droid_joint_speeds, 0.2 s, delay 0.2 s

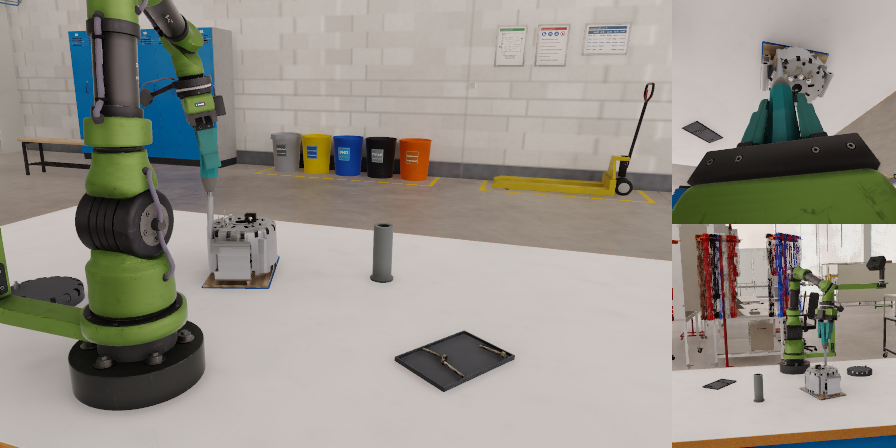R joints 0 0 21 107 -33 80 52, 340 92 243, 13 -12 -98, 77 64 3, 36. Camera -504 -452 383, 91 31 -26, 33 -94 1

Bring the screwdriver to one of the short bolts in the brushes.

[0.01, -0.09, -0.02, -0.25, -0.09, 0.41, -0.25, 0.72]
